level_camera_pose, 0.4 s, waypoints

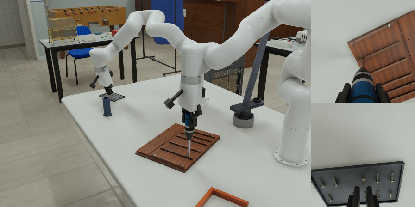R -312 643 1769, 18 97 16, -65 0 76, 10. L 116 496 1027, -1 100 0, -48 0 88, 37. Camera 688, -1 39 92, 100 3 0
R422661692518597516435500576010 L529624507499600500452500588037

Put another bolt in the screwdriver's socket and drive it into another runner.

R422661692519597516434501575010 L530625507500600501452499588027
